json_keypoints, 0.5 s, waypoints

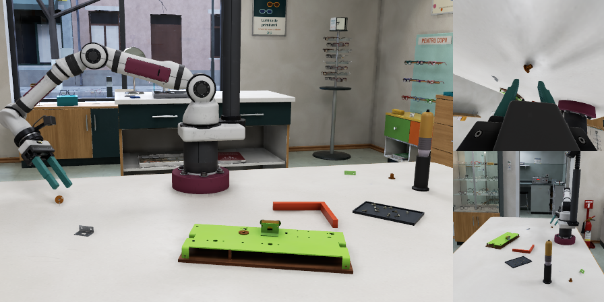R 73 -385 50, 51 53 -67, -82 54 -20, 41. Camera 1318 -231 385, -95 22 -20, 23 97 1
{"arm": {"points": [11.8, -448.9, 130.2, 98.3, -401.1, 55.6, 48.6, -368.3, 43.8]}}

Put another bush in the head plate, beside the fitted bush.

{"arm": {"points": [79.0, -451.1, 145.3, 113.3, -378.9, 50.8, 53.0, -382.4, 45.7]}}
